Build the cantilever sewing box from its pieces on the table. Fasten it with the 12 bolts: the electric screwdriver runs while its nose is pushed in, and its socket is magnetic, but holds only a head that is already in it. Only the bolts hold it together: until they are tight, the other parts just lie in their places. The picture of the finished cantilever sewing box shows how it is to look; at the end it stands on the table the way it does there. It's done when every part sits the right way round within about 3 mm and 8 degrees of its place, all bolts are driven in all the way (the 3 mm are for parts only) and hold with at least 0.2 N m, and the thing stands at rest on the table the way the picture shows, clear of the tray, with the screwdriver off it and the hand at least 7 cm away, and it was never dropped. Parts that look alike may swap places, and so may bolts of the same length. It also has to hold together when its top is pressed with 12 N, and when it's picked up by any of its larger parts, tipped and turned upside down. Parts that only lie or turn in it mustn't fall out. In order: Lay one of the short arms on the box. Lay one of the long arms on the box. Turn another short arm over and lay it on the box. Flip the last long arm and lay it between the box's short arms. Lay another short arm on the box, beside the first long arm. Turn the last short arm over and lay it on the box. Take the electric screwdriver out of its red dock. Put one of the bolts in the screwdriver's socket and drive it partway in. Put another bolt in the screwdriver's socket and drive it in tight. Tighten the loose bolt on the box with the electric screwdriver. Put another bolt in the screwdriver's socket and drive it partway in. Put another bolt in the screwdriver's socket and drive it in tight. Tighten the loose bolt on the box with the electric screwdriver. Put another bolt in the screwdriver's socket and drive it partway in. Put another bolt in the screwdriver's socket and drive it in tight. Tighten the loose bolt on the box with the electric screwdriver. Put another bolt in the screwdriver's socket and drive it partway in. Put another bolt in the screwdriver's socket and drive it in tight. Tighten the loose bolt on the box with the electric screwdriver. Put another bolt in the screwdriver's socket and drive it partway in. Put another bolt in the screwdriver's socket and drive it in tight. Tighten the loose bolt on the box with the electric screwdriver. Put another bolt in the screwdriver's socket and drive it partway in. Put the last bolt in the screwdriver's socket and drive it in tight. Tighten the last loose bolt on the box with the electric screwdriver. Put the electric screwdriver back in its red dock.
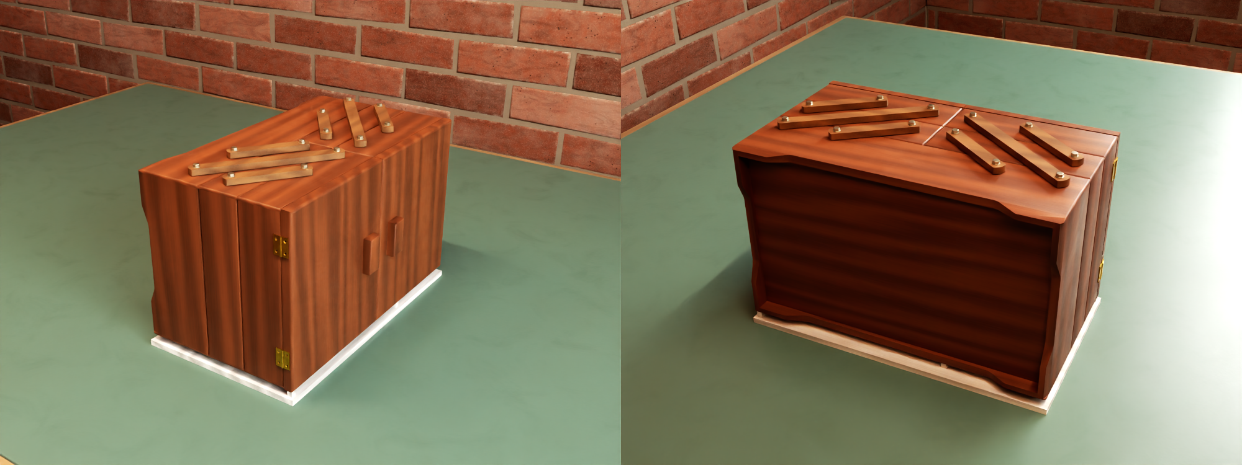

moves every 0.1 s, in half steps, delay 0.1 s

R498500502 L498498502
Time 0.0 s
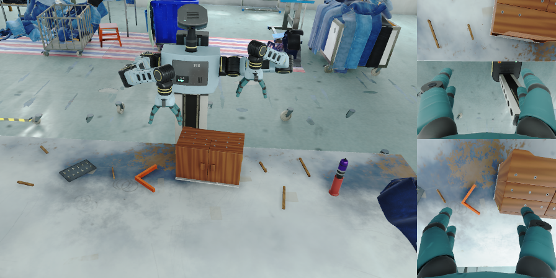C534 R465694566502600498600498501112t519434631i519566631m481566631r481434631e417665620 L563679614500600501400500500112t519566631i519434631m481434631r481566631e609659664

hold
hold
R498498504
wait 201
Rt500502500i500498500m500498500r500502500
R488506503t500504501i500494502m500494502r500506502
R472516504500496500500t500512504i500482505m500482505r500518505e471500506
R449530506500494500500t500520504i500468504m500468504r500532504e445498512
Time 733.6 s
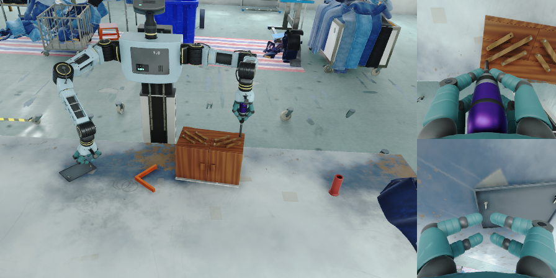C534 R365764577480596519429499429010t519487610i519513610m481513609r481487609e338668620 L550690578501600502400501500008t519512629i519488630m481494628r481504628e559653651

Li511538469
L502510502i511538469
Li511538469
Li511538469
Li511538469
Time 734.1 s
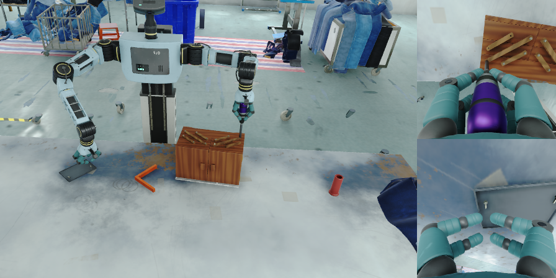C534 R365764577480596519429499429010t519487610i519513610m481513609r481487609e338668620 L551691578501600502400501500008t519512630i519488630m481494628r481504628e559653651

Li511538469
Li511538469
Li511538469
Li511538469
Li511538469
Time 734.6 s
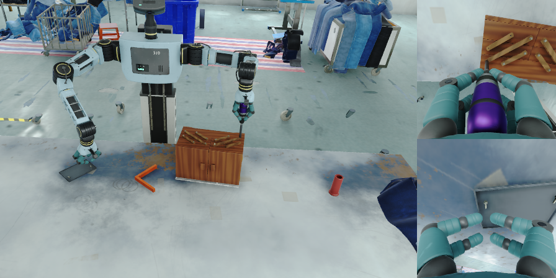C534 R365764577480596519429499429010t519487610i519513610m481513609r481487609e338667620 L551691578501600502400501500008t519512630i519488630m481494628r481504628e559653651

Li511538469
Li511538469
Li511538469
Li511538469
Li511538469
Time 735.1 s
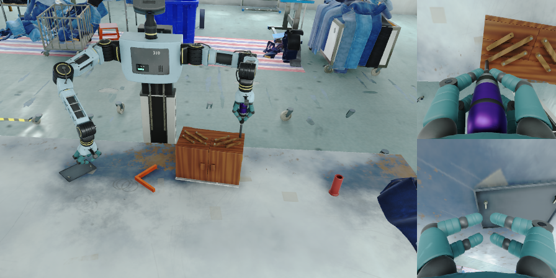C534 R365764577480596519429499429010t519487610i519513610m481513609r481487609e338667620 L551691578501600502400501500008t519512630i519488630m481494628r481504628e559653651

Li511538469
Li511538469
Li511538469
Li511539469
Li511539469
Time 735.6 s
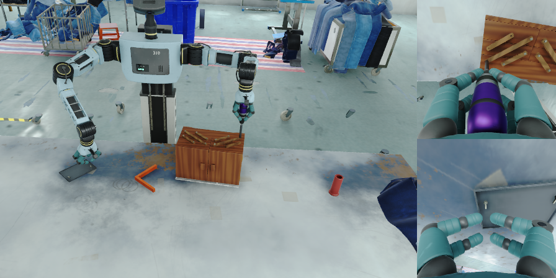C534 R365764577480596519429499429010t519487610i519513610m481513609r481487609e338667620 L551691578501600502400501500007t519511629i519488630m481495628r481505628e559653651

Li511539469
Li511539469
Li511539469
Li511539469
Li511539469
Li511539469
Li511539469
Li511539469
Li511539469
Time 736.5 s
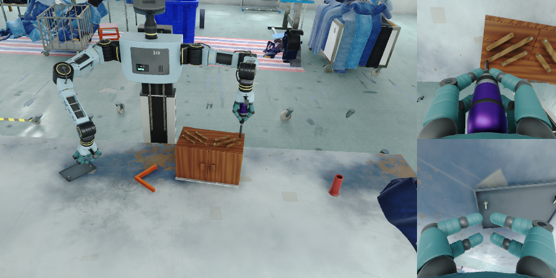C534 R365764577480596519429499429010t519487610i519513610m481513609r481487609e338667620 L551691578501600502400501500007t519511629i519488630m481495628r481505628e559653651

Li511539469
Li511539469
Li511539469
Li511539469
Li511539469
Li512539469
Li512539469
L500496502i512539469
L500476502i512539469
L494454498i512539469
